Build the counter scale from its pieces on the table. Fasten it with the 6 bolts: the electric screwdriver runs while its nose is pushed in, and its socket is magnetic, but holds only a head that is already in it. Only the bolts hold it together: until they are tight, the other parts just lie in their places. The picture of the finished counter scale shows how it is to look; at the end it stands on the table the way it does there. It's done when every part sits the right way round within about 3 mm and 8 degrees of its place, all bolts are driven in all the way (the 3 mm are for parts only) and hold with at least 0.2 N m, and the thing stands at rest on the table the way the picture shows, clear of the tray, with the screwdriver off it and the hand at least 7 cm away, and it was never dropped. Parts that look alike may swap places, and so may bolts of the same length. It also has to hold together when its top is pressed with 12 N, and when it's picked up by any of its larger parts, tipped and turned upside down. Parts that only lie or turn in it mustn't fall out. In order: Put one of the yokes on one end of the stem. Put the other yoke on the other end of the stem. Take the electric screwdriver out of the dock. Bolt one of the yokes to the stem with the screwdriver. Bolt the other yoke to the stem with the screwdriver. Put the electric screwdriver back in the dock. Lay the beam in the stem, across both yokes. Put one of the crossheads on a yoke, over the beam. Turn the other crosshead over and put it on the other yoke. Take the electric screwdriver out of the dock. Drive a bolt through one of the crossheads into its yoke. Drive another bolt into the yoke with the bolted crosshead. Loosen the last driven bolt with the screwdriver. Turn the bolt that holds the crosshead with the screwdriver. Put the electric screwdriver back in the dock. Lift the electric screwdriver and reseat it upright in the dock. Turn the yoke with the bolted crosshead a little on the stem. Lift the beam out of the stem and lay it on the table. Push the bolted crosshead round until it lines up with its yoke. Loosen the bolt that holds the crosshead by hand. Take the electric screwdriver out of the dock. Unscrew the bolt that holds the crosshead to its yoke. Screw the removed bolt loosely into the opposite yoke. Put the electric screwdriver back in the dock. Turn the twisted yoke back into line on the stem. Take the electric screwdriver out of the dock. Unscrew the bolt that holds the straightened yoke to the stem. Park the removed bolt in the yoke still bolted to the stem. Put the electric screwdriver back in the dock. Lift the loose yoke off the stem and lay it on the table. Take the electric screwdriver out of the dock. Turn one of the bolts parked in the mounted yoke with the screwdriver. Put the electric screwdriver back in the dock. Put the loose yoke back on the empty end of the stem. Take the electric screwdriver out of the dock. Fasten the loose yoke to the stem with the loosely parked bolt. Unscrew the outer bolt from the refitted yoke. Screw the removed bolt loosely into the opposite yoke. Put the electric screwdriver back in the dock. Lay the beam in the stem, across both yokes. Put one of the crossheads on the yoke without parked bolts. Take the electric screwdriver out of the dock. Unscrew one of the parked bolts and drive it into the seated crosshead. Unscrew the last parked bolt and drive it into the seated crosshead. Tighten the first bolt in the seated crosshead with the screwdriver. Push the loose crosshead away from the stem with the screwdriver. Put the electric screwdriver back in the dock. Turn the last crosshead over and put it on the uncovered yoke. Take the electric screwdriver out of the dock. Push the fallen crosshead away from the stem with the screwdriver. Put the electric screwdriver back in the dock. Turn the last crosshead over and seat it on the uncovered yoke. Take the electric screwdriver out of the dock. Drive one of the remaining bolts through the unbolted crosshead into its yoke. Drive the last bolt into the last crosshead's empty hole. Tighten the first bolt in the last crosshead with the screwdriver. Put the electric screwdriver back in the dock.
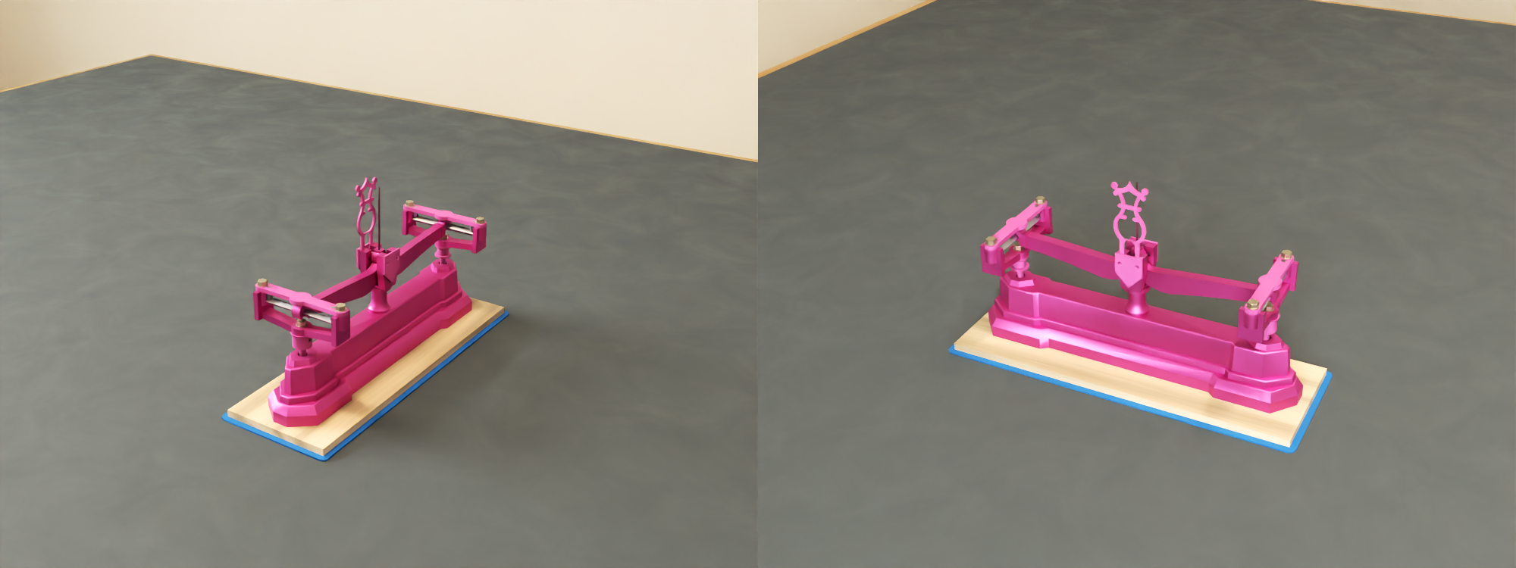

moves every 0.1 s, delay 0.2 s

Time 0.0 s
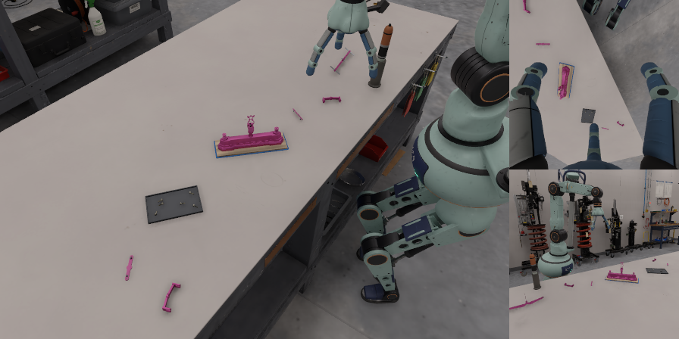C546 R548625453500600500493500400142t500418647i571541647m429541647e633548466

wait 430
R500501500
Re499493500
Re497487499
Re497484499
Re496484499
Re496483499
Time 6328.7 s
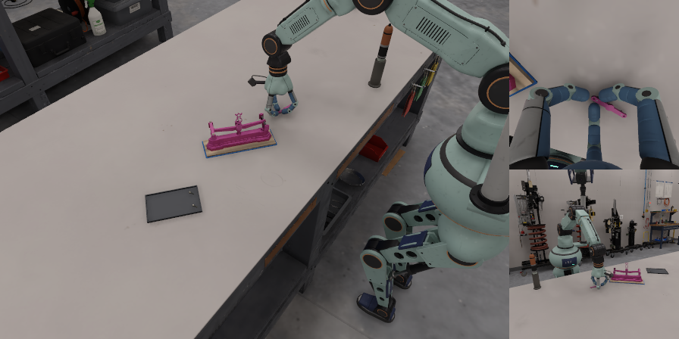C546 R518713516506599487566506575017t500483633i514508632m486508633e571596488

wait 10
R500499500
R500498500
R501495500
R503492500501501500500
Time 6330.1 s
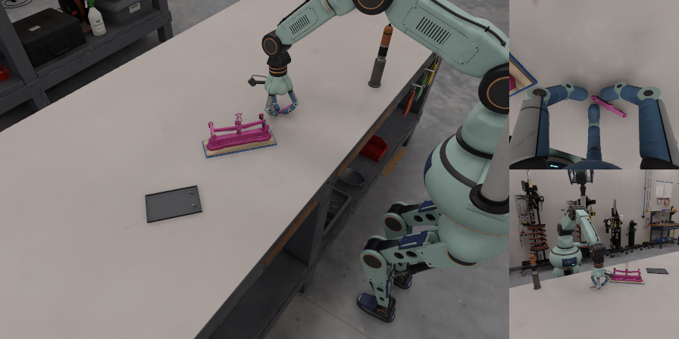C546 R518713516506599487566506575022t500481633i516509633m484509632e571596488

R506488502502501501500
R509486503503501501500
R513484504505502502500
R516482505506503502500
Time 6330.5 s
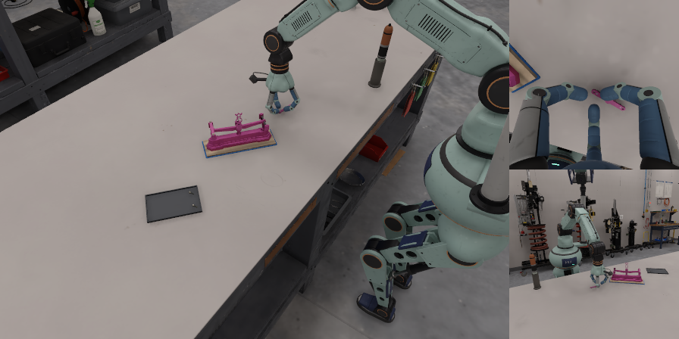C546 R519709516505599489566505575022t500481633i516509633m484509632e574590487

R516482505505503502500
R513485504505502502500
R510489503504502501500
R507493502
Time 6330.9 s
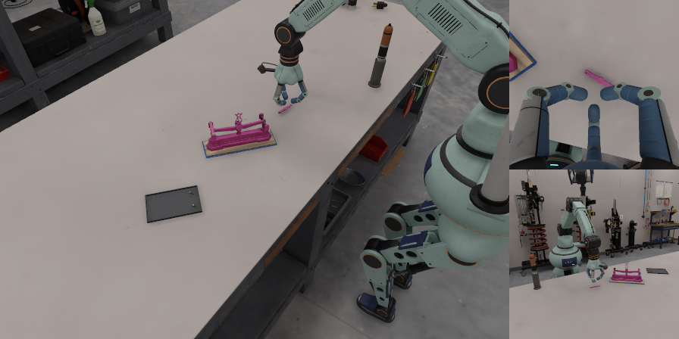C546 R525702518502600496569502573022t500481633i516509633m484509632e578581485

R503497501501501500500
hold
hold
R500500499
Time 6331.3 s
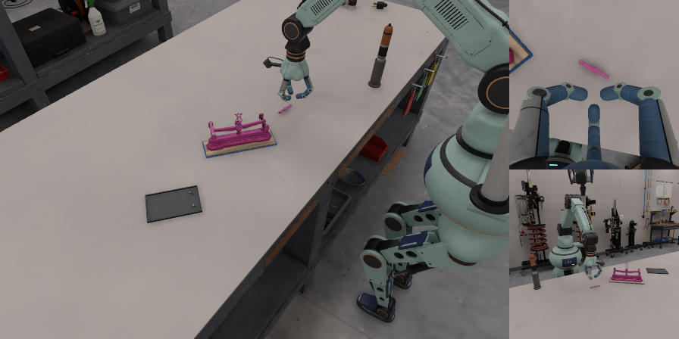C546 R528699519500600500570500571022t500481633i516509633m484509632e581577484

hold
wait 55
R497503499
R494507498
R490511497
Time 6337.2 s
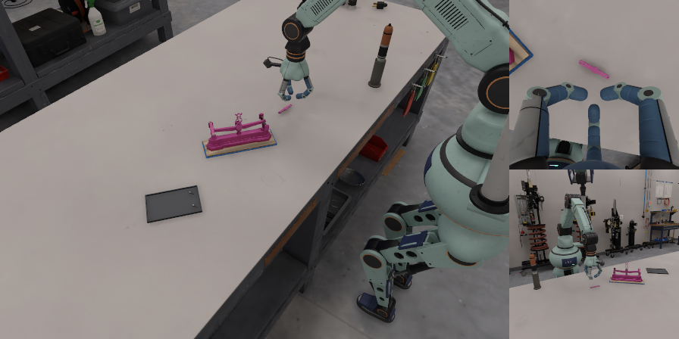C546 R528699519500600500571500571022t500481633i516509633m484509632e581577484

R486515496
R484518495
R485517495
R488514496
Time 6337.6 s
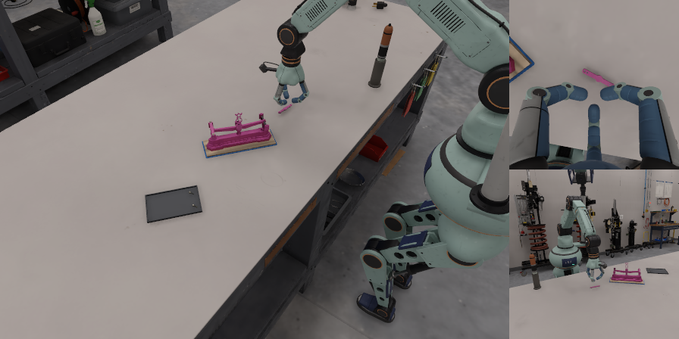C546 R523704517500600500571500571022t500481633i516509633m484509633e576583484

R491512498
R495510499
R498507499
R500506500
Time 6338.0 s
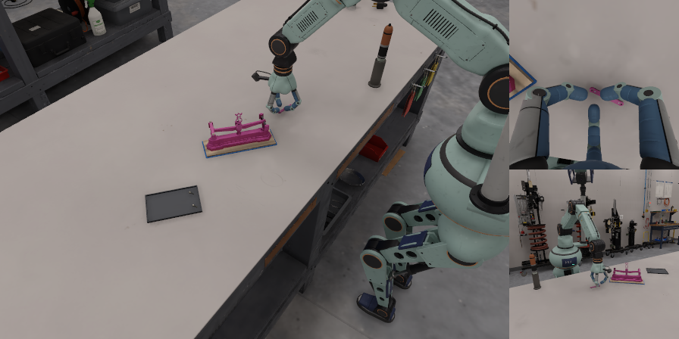C546 R519710516501600500571500571022t500481633i516509633m484509632e573588484

R500506500
R500505500
R500503501
hold
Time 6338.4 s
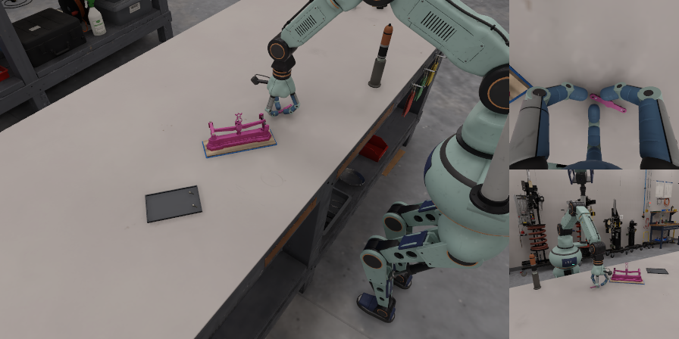C546 R518713516500600500571500571022t500481633i516509633m484509632e572590484

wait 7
Rt500502499i498499499m501499499
Rt500503499i496498498m503498498
Rt500503499
Rm503499499
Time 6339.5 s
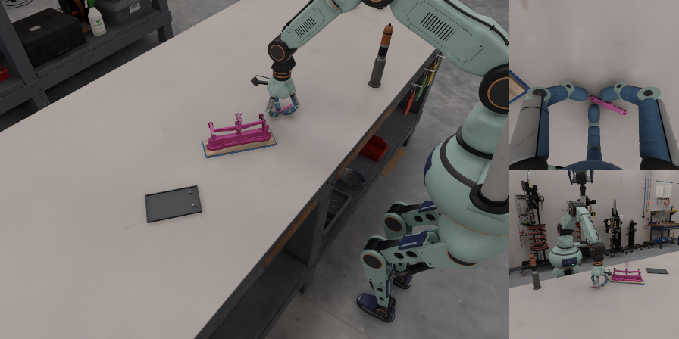C546 R518714516500600500571500571020t500482632i516509632m484509632e572591484

Rt500501500
Rt500501500i499499500
Rt500501500i499499500m501499500
Rt500502500i499499500m501499500
Ri499499500m501499500
Ri498500500m501499500
Rt500501500i498500500m501499500
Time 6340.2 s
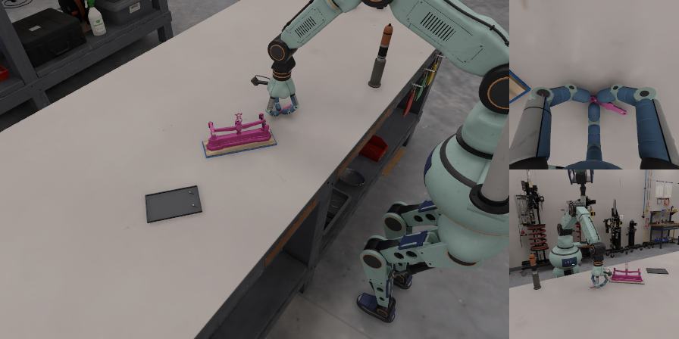C546 R518714516500600500571500571011t500486632i512506631m488507631e572591484

Ri498499500m501499500
Rt500502500m502499500
hold
hold
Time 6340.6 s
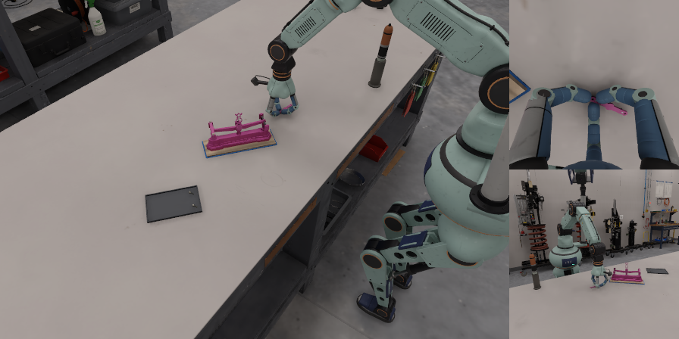C546 R518714516500600500571500571009t500487632i510506631m489506631e572590484

Rt500502499i498499499
R500501500m502499499
hold
hold
Rt500501500
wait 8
Rt500502499i497499498m504499498
R500500500
R500499500
R500497500
R499495500i497499499
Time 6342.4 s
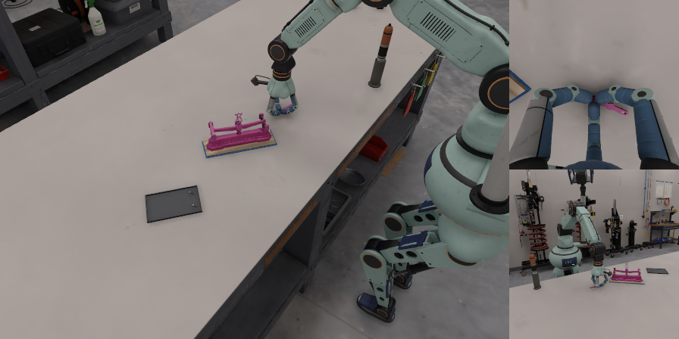C546 R518713516500600500571500571006t500489632i509505631m490506631e572590484

R499492500
R500490500
R500489500m503498498
R500490500
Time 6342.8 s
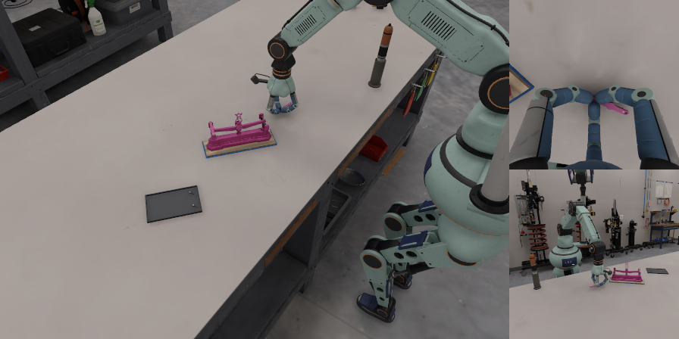C546 R518711516500600500571500571006t500489631i509505631m490506631e573588484

R500494500
hold
Ri496500498
hold
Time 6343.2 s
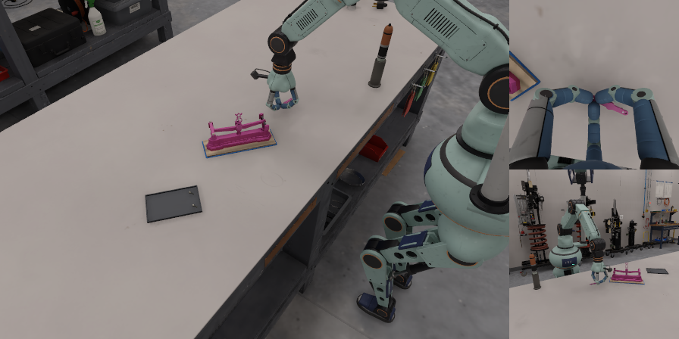C546 R518707516500600500571500571006t500489631i509505631m490506631e574586483

Rm504499498
hold
hold
hold
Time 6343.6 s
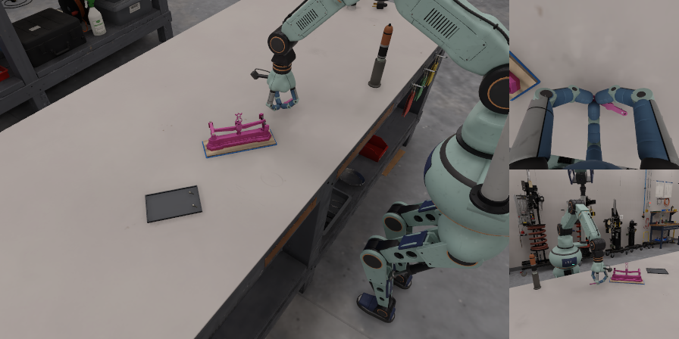C546 R518707516500600500571500571006t500489631i509506631m490506631e574587483

hold
hold
hold
Rm504499497
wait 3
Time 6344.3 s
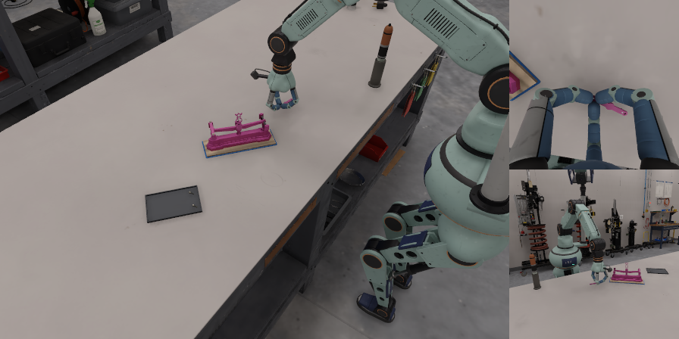C546 R518707516500600500571500571006t500489631i509506631m490506631e574587483

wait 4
Rm505499497
Rt500500501
hold
hold
hold
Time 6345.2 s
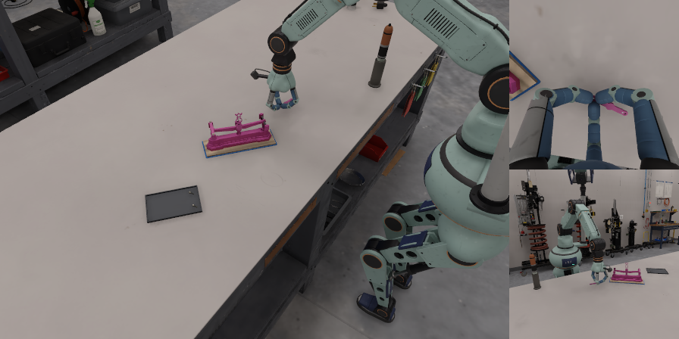C546 R518707516500600500571500571006t500489632i509506631m490506631e574587483

Rt500500499
hold
hold
hold
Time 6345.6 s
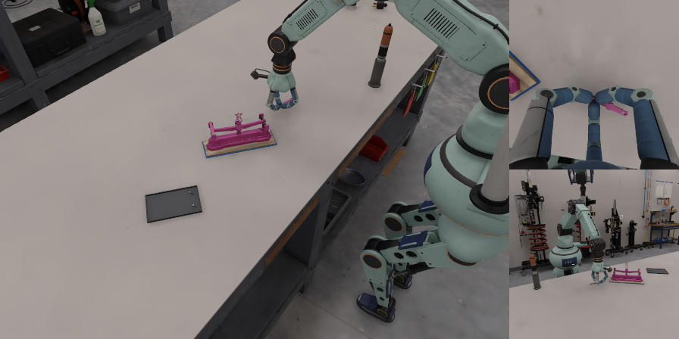C546 R518707516500600500571500571006t500489631i509506631m490506631e574587483

Rt500502499i498498498m503498498
hold
hold
Ri497499498
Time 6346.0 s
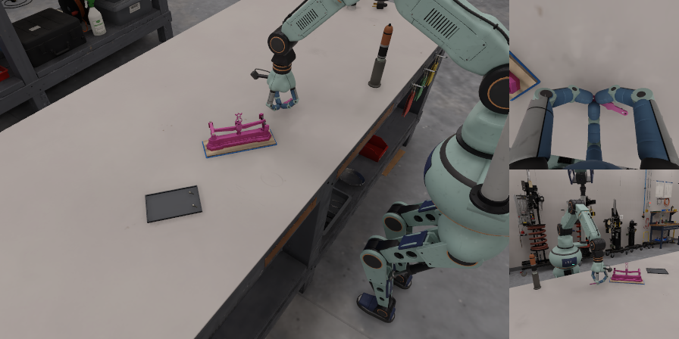C546 R518707516500600500571500571006t500489631i509505631m490505631e574587483

hold
hold
hold
hold
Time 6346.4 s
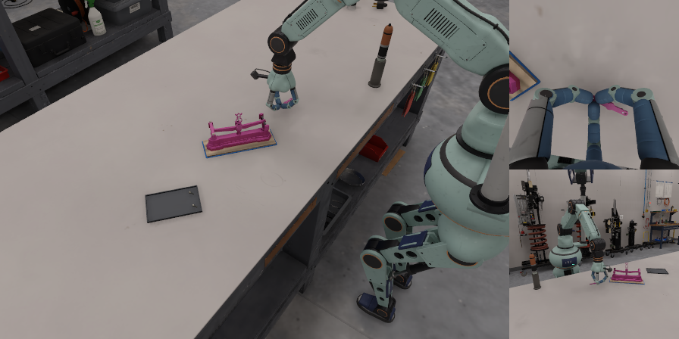C546 R518707516500600500571500571006t500489631i509505631m490505631e574587483

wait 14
Rm503499498
hold
hold
R500499498500499500500
R500496494500496500500
R500493489501491500500
R500488482501485500500
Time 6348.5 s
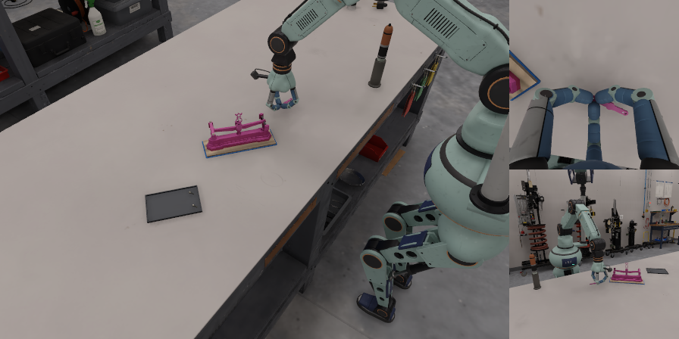C546 R518707516500600500570500571006t500489631i509505631m490506631e574586483

R500484476501480501500
R500482470502475501500
R501481467502472500500
R501483467501472500500
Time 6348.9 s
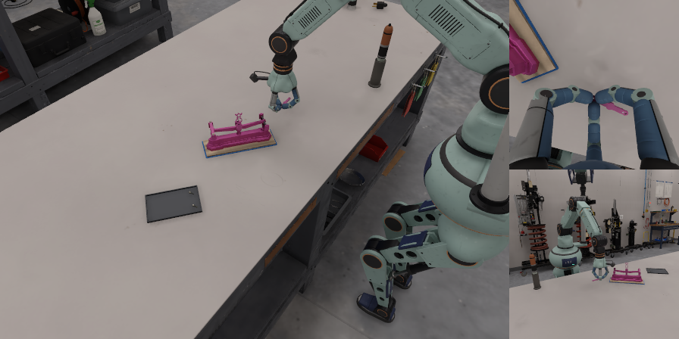C546 R518701507499600502549499587006t500489631i509505631m490506631e576577476

R501486468501472500500i497500498
R501488469502472500500
R502489471502473501500
R502492475501476501500
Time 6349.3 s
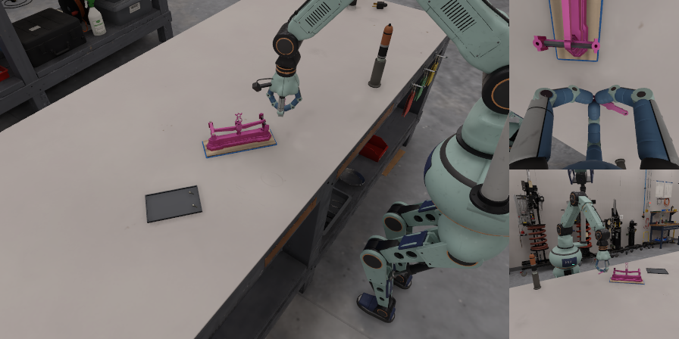C546 R518694492497600504507496600006t500489631i509506631m490506631e579569468

R501494480501480500500
R501497487501486499500
R500498492500492500500
hold
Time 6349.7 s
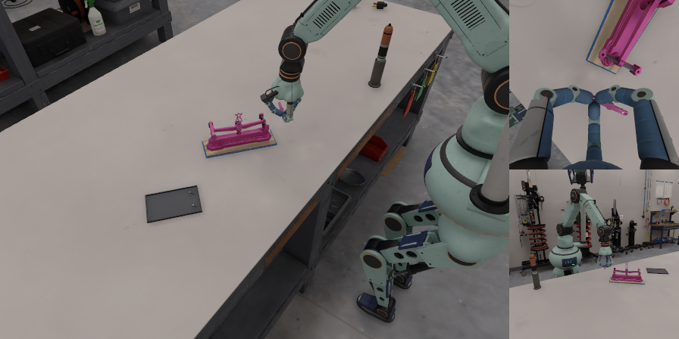C546 R519691482494600505473494596006t500490631i509506631m490506631e581565463

R500500499
hold
hold
hold
Rt500501500
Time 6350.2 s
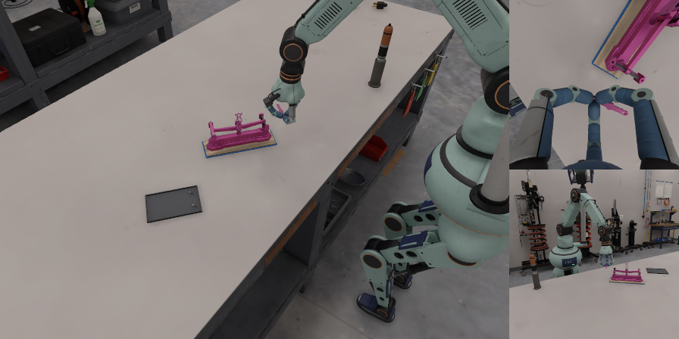C546 R519691481494600505469494595006t500490631i509506631m490506631e581565463

hold
hold
hold
hold
hold
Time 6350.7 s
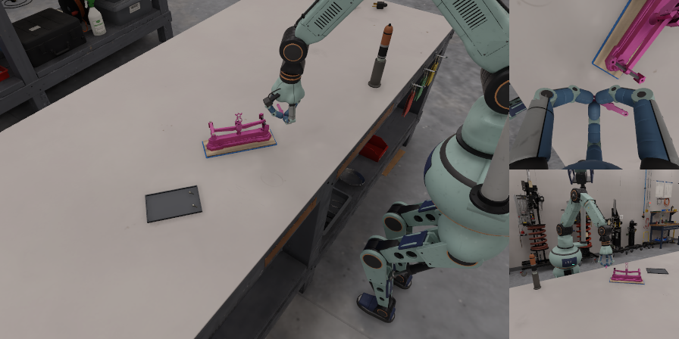C546 R519691481494600504469494595006t500490631i509506631m490506631e581565463

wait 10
Rm504499498
hold
hold
hold
hold
hold
hold
hold
Ri496500498
hold
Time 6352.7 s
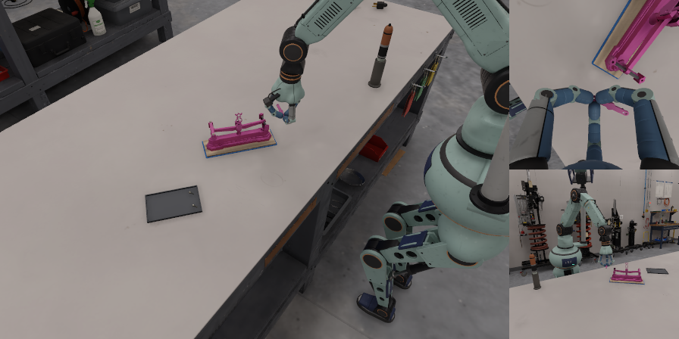C546 R519691481494600504469494595006t500490631i509506631m490506631e581565463

hold
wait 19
Rm504498497
hold
hold
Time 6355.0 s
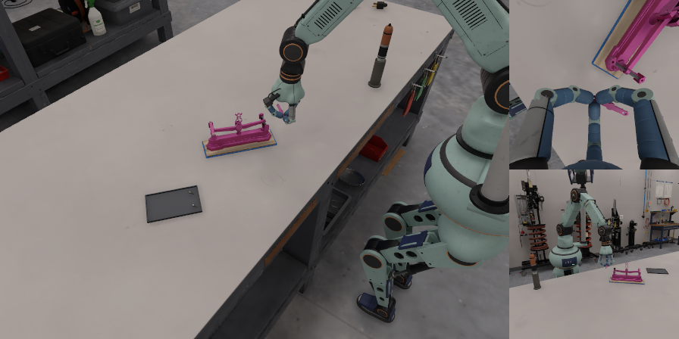C546 R519691481494600504469494595006t500490631i509506631m490506631e581565463

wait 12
Rt500500499
hold
hold
hold
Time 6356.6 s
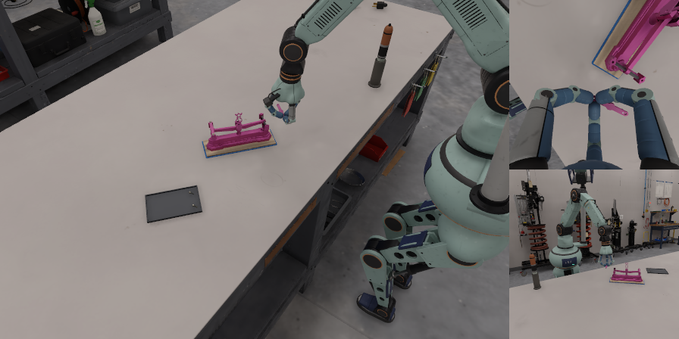C546 R519691481494600504469494595006t500490631i509506631m490506631e581565463

Rt500500501
hold
Rt500501499i497498498m503498498
Rt500501499
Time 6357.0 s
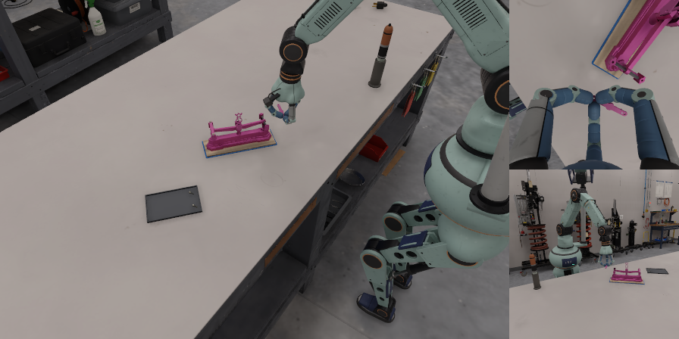C546 R519691481494600504469494595006t500489631i509506631m490506631e581565463

hold
hold
hold
hold
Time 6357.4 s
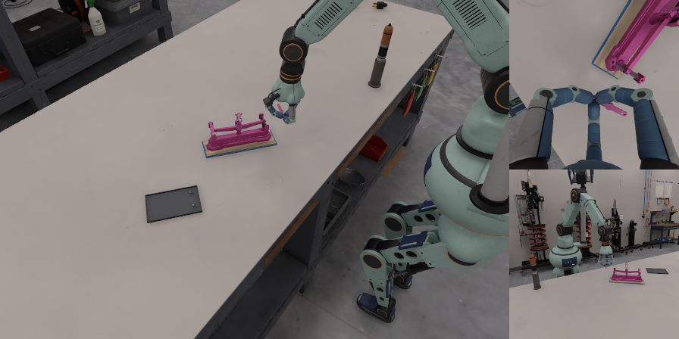C546 R519691481494600504469494595006t500489631i509506631m490505631e581565463

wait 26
Rm503499499
hold
hold
hold
Ri497499498
hold
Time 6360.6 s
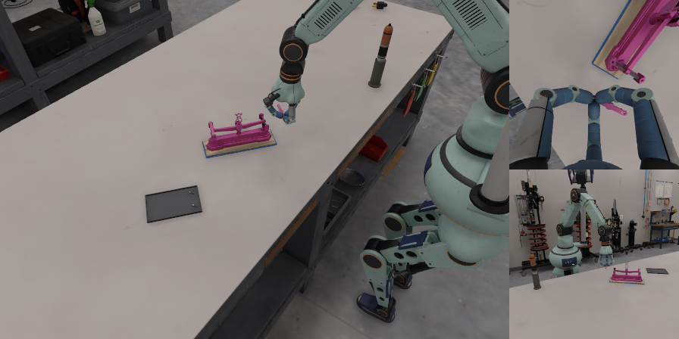C546 R519691481494600504469494595006t500489631i509505631m490505631e581565463

hold
hold
hold
hold
hold
hold
hold
hold
Rm503499498
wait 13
Ri497500499
hold
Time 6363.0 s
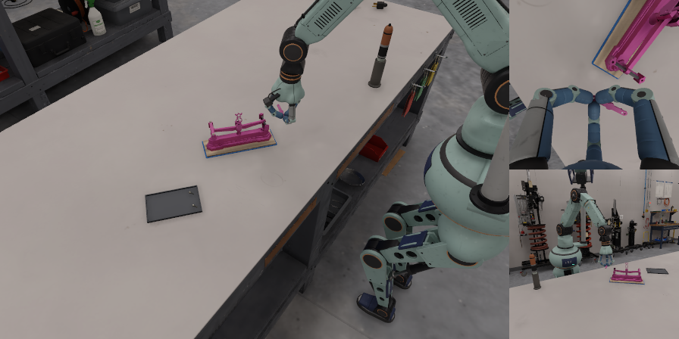C546 R519691481494600504469494595006t500489631i509506631m490505631e581565463

hold
hold
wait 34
Ri497500498
hold
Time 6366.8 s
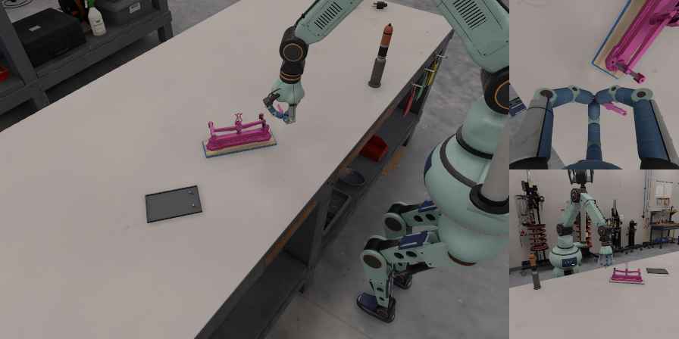C546 R519691481494600504469494595006t500489631i509506632m490505631e581565463

hold
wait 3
Rt500501500
hold
Rm503499497
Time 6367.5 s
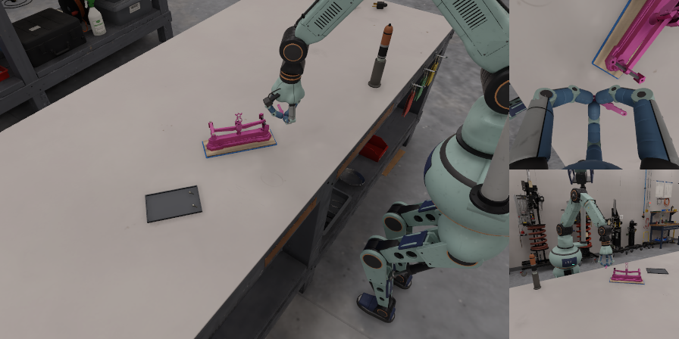C546 R519691481494600504469494595006t500489631i509506632m490505631e581565463

hold
hold
hold
hold
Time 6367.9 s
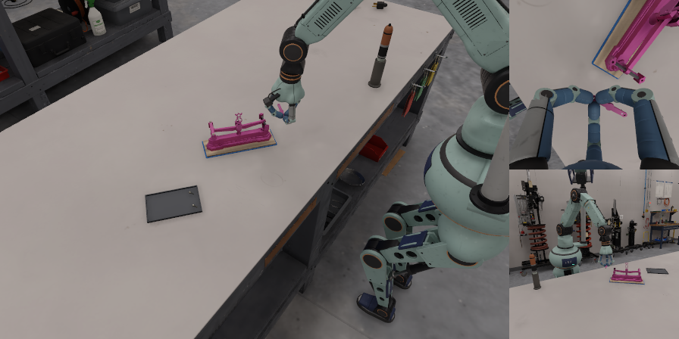C546 R519691481494600504469494595006t500490631i509506631m490506631e581565463

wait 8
Rm504499498
hold
hold
hold
hold
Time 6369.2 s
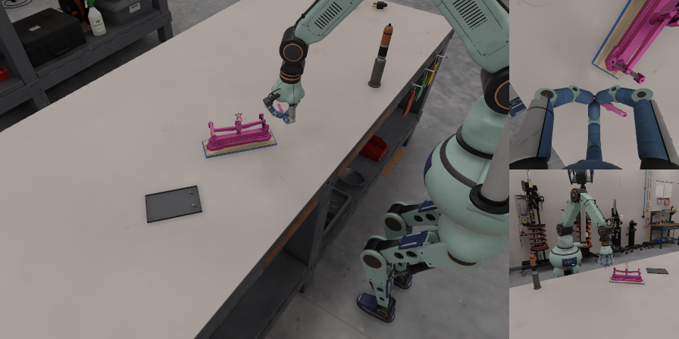C546 R519691481494600504469494595006t500490631i509506631m490506631e581565463

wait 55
Rt500501499
hold
hold
hold
hold
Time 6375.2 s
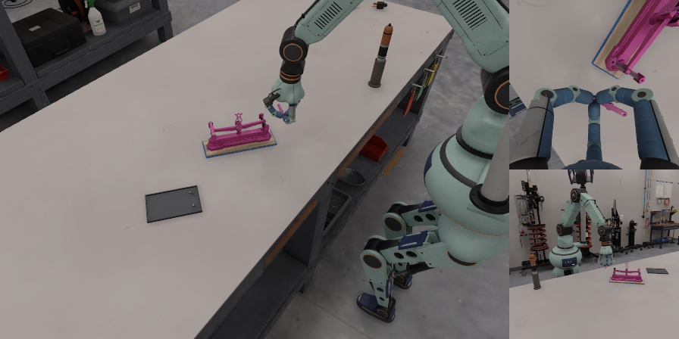C546 R519691481494600504469494595006t500490631i509506632m490506631e581565463

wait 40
Rt500500499
hold
hold
Rt500500501i496499498
hold
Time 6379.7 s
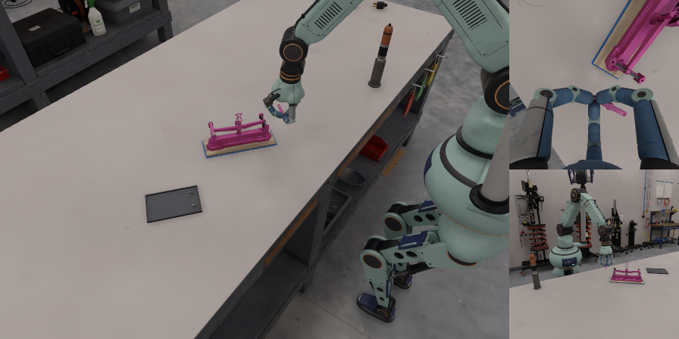C546 R519691481494600504469494595006t500490630i509506631m490506631e581565463

Rt500501500i497498498m503498498
hold
hold
hold
